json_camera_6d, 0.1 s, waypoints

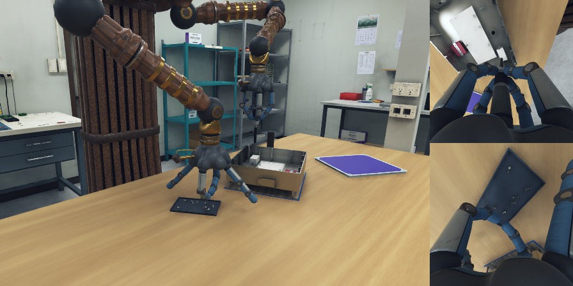R -18 175 949, -2 97 25, 35 -23 91, 10, tips 0 -15 163, 145 0 159, 0 15 163, -146 0 157. L 174 -112 1233, -1 97 26, -100 -1 -1, 22, tips 0 20 178, 20 -1 177, -3 -22 177, -22 2 177. Base. Camera 1198, 1 -97 -25
{"right": {"position": [-0.018, 0.175, 0.949], "rotation": [-0.937, -0.103, 0.335, 0.350, -0.230, 0.908], "gripper": 0.010, "thumb": [0.000, -0.015, 0.163], "index": [0.145, 0.000, 0.159], "middle": [0.000, 0.015, 0.163], "ring": [-0.146, 0.000, 0.157]}, "left": {"position": [0.174, -0.112, 1.233], "rotation": [0.011, 0.258, -0.966, -1.000, -0.007, -0.013], "gripper": 0.022, "thumb": [0.000, 0.020, 0.178], "index": [0.020, -0.001, 0.177], "middle": [-0.003, -0.022, 0.177], "ring": [-0.022, 0.002, 0.177]}, "base": [0.000, 0.000, 0.000]}

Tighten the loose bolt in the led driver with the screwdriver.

{"right": {"position": [-0.018, 0.175, 0.950], "rotation": [-0.932, -0.107, 0.345, 0.361, -0.228, 0.904], "gripper": 0.010, "thumb": [0.000, -0.015, 0.163], "index": [0.146, 0.000, 0.158], "middle": [0.000, 0.015, 0.163], "ring": [-0.146, 0.000, 0.158]}, "left": {"position": [0.166, -0.075, 1.223], "rotation": [0.012, 0.255, -0.967, -1.000, -0.004, -0.013], "gripper": 0.007, "thumb": [0.000, -0.004, 0.162], "index": [-0.013, -0.001, 0.153], "middle": [-0.001, 0.011, 0.154], "ring": [0.012, 0.002, 0.154]}, "base": [0.000, 0.000, 0.000]}
